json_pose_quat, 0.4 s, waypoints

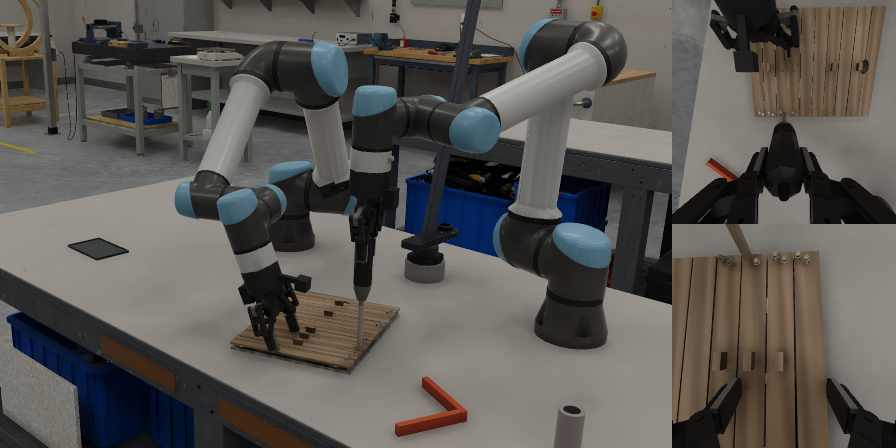R 544 45 33, -16 31 -94, 94 32 -6, 85. L 456 171 227, 2 -1 -100, -95 -32 -1, 35. Camera 1555 1042 698, -72 -62 -29, -66 75 3
{"right": {"position": [0.544, 0.045, 0.033], "rotation": [0.158, -0.576, -0.798, -0.078], "gripper": 0.085}, "left": {"position": [0.456, 0.171, 0.227], "rotation": [0.001, -0.812, 0.583, -0.009], "gripper": 0.035}}

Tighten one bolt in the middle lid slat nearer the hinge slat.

{"left": {"position": [0.454, 0.172, 0.227], "rotation": [0.002, -0.814, 0.581, -0.006], "gripper": 0.025}}
